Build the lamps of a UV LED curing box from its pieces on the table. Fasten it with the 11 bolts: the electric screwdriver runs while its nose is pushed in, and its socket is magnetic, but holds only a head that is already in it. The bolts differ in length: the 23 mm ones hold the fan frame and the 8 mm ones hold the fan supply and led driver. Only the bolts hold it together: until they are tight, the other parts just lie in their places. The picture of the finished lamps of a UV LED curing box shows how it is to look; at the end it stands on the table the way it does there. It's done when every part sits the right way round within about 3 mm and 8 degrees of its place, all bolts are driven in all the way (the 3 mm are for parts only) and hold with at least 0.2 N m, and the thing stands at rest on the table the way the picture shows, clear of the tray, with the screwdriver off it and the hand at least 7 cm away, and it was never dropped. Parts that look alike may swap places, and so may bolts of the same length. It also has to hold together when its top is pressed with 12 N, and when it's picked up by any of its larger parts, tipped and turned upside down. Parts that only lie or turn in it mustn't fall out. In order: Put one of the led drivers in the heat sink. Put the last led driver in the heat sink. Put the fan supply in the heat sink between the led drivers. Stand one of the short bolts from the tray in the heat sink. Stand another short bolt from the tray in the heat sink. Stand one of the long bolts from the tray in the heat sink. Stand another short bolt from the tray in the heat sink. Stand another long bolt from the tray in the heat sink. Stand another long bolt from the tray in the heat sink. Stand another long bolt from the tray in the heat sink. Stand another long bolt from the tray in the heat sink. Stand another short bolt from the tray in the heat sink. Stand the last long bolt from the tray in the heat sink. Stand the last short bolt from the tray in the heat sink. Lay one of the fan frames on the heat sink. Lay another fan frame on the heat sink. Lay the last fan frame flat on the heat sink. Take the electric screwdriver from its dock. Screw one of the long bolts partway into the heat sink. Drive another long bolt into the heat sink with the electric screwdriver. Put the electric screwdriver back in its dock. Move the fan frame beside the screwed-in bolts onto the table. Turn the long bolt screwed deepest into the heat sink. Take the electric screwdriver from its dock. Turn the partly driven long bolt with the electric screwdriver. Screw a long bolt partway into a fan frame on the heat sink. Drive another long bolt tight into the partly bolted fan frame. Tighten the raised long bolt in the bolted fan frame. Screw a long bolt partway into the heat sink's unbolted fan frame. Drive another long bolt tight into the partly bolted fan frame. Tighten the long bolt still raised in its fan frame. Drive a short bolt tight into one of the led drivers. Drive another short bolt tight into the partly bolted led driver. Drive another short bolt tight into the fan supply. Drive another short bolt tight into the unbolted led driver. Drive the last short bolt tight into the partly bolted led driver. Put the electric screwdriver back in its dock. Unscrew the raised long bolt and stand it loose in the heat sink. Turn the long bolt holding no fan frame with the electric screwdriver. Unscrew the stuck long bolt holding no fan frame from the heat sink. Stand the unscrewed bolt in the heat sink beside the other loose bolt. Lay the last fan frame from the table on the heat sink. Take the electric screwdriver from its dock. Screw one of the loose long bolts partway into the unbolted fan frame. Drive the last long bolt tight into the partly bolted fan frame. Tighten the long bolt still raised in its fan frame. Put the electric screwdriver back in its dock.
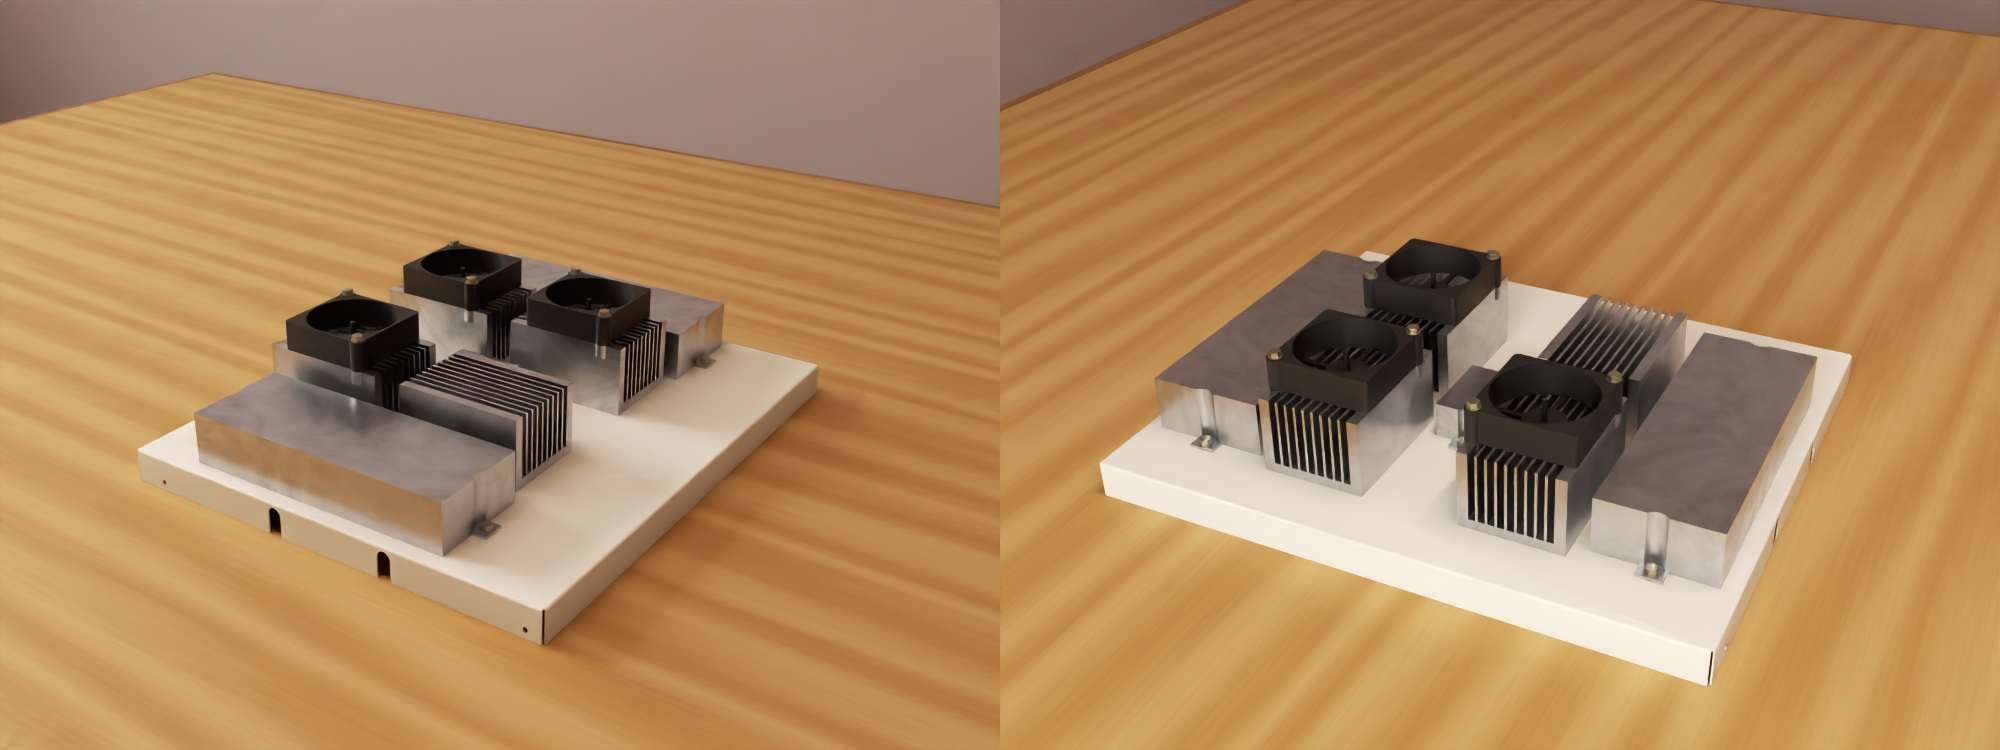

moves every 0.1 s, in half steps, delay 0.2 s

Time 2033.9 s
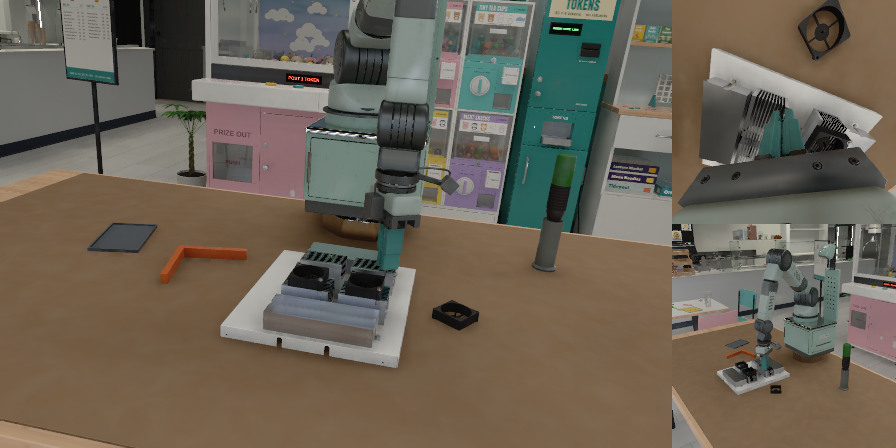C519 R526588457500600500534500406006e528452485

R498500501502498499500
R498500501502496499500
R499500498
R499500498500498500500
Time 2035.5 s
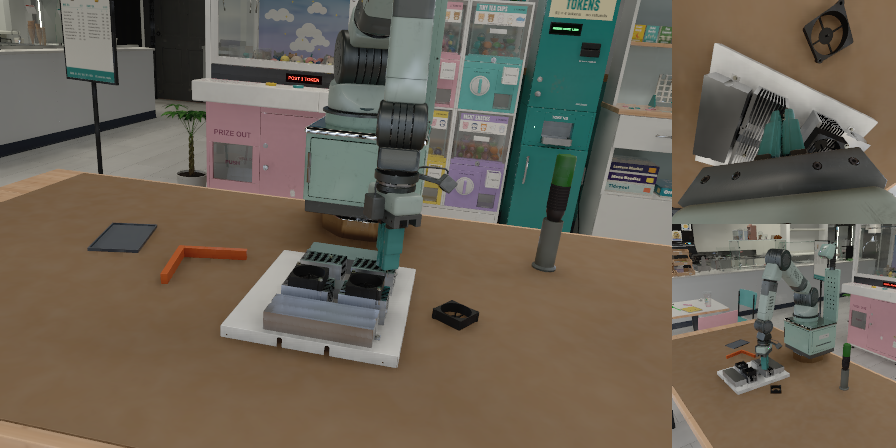C519 R526588457500600499541499409006e527452485

hold
R502500499500498500500
R502500499500498500500
R503500501500498500500
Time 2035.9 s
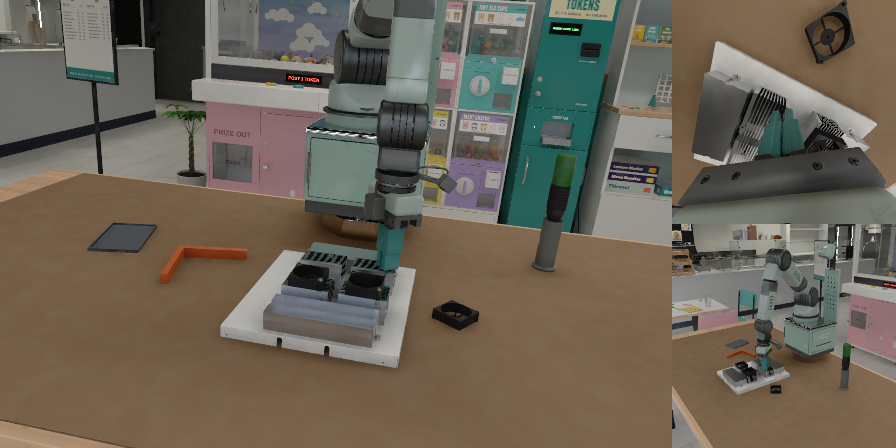C519 R526588457500600500543500410006e527452484

R501500502500498500500
R500500500500496500500
hold
hold
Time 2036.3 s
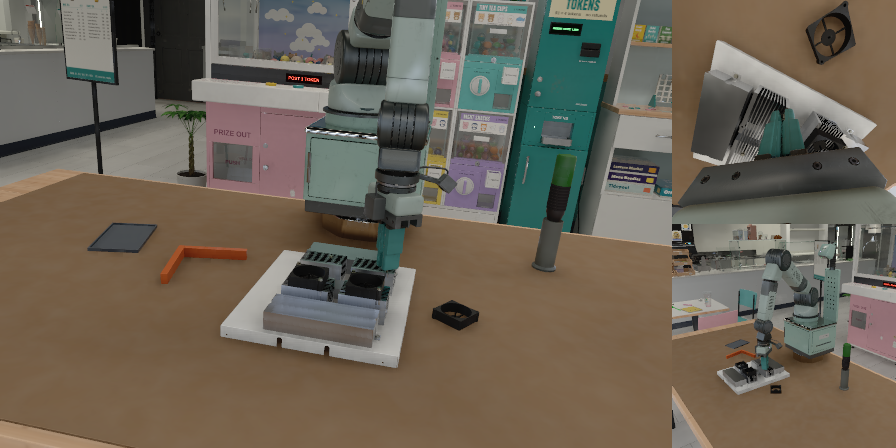C519 R526588457500600500544500410006e526452484

hold
hold
hold
R500500500500500500514
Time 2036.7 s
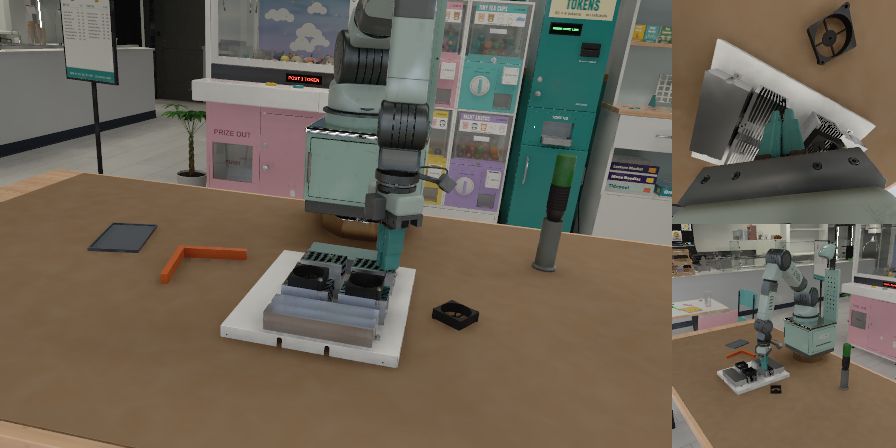C519 R526588457500600500545500411006e527452484

R500500500500500500504
hold
R500500500500510500500
R500500500500524500500
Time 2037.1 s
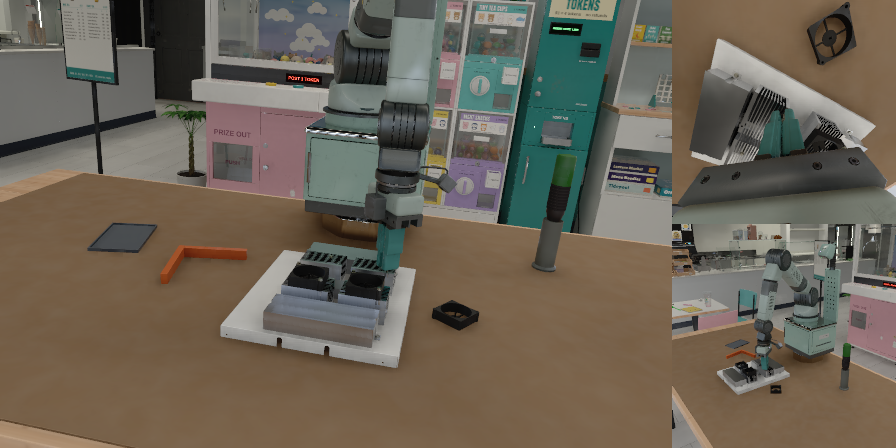C519 R526588457500600500545500411017e527452484

R500500500500532500500
R500500500500532500500
R500500500500532500500
R500500500500532500500
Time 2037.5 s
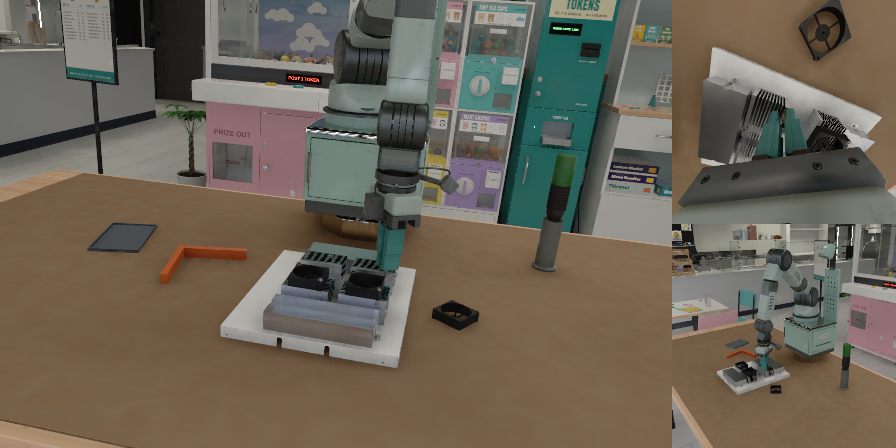C519 R526588456500600500530500404010e528452485

R500500500500522500500
hold
hold
R500500500500500500490
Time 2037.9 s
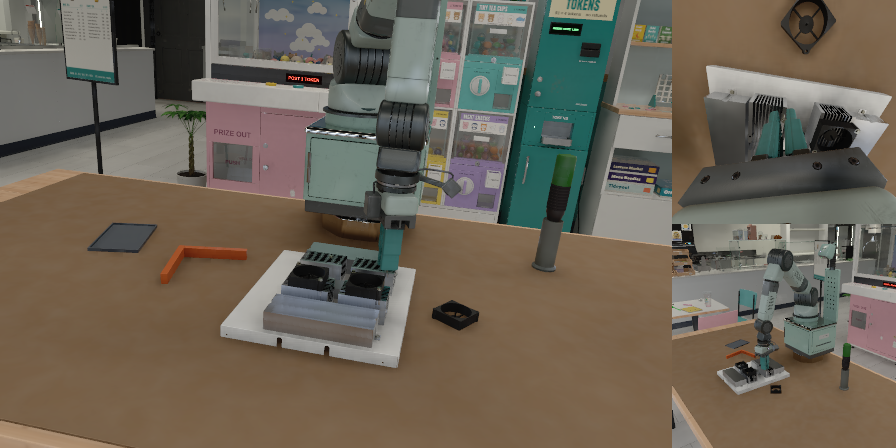C519 R526588456500600500512500401010e529452485

hold
hold
hold
hold
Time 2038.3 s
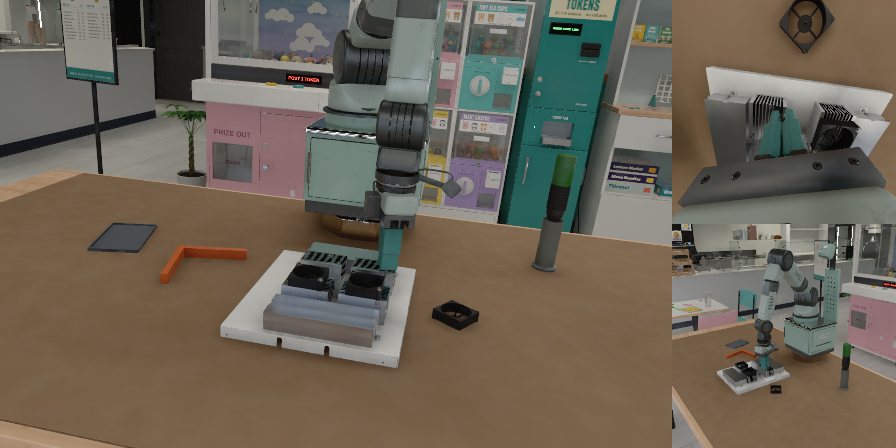C519 R526588457500600500512500401006e529452485

hold
hold
hold
hold
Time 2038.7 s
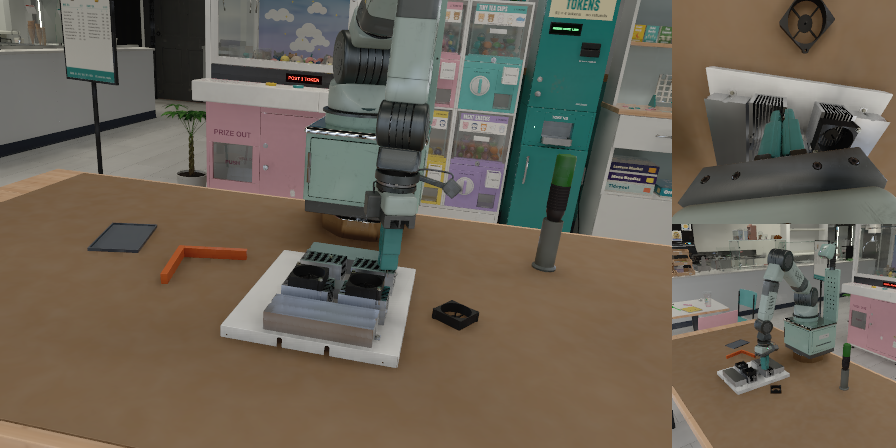C519 R526588457500600500512500401006e530452485

hold
hold
hold
hold
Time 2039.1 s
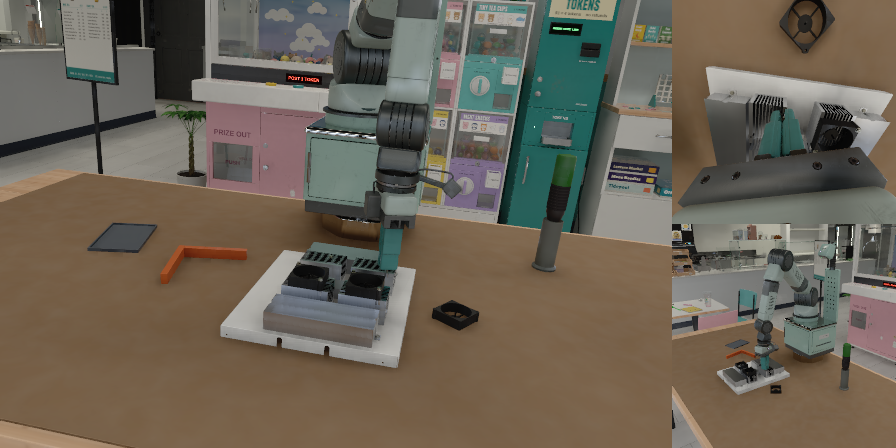C519 R526588457500600500512500401006e530452485

hold
R501502497500498500500
hold
R499500498499498498500
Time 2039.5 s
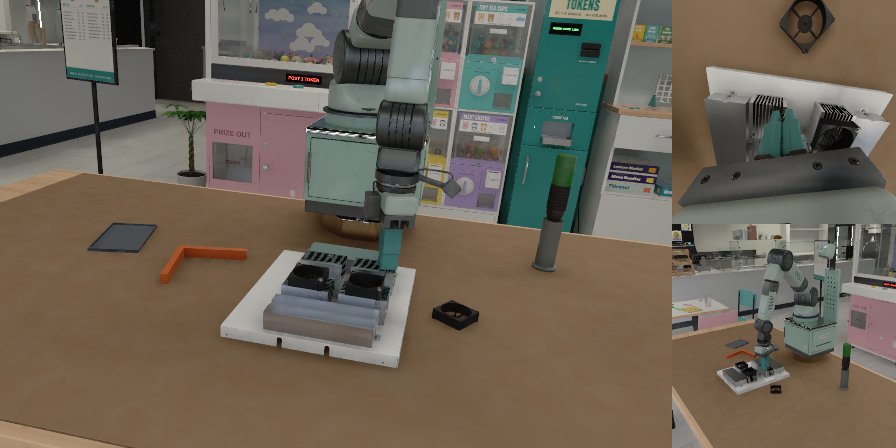C519 R526588457500600500512500401006e529452485

R500500500499498498500
R498500501
R499500503500498500500
R501500502500496500500
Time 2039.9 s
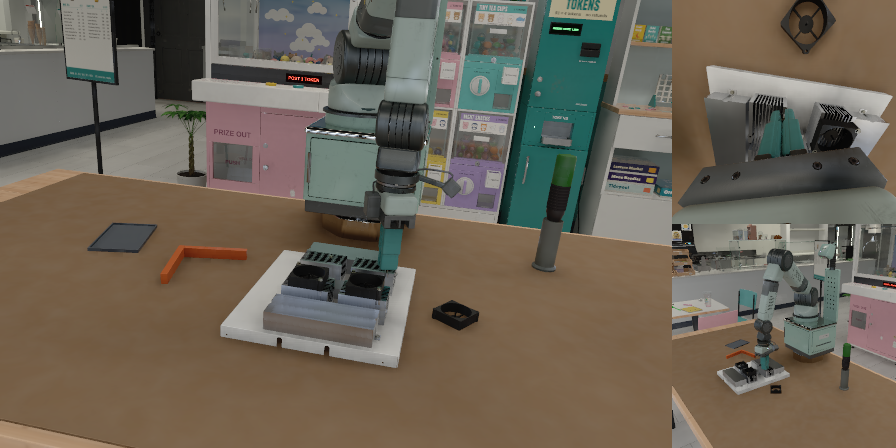C519 R526588457500600500513500401006e529452485

hold
R503500501
R503500501500498500500
R503500501500496500500
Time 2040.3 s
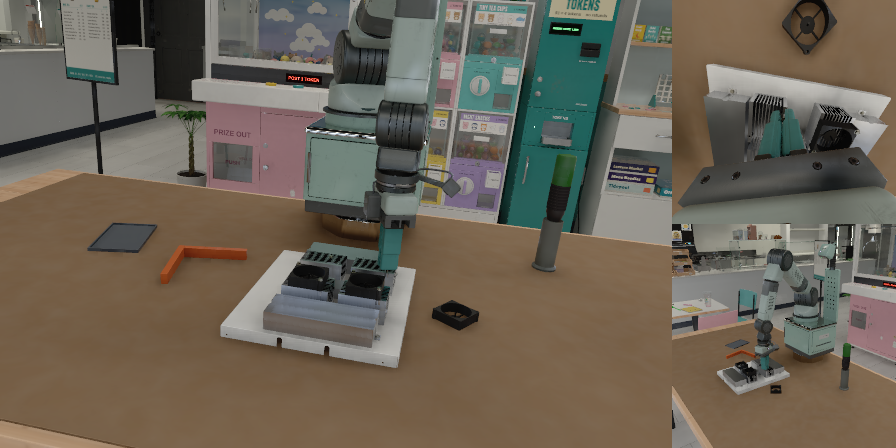C519 R526588457500600500515500401006e529452485

R502500499
R501500497
R499500498500498500500
R499500498500496500500
